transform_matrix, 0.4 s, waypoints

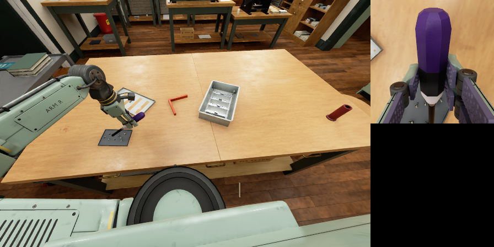R 608 192 866, 4 -18 -98, -98 -22 0, 30. Base. Head -8 54. Camera 229 -10 1327, 58 -8 -81, -14 -99 0
matrix: 0.217 -0.975 0.039 0.608 -0.959 -0.220 -0.177 0.192 0.181 0.001 -0.984 0.866; gripper: 0.030
base: 0.000 0.000 0.000
head: -0.138 0.941

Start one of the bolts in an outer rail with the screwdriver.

matrix: 0.154 -0.983 0.100 0.642 -0.818 -0.183 -0.546 0.044 0.555 0.002 -0.832 0.926; gripper: 0.000
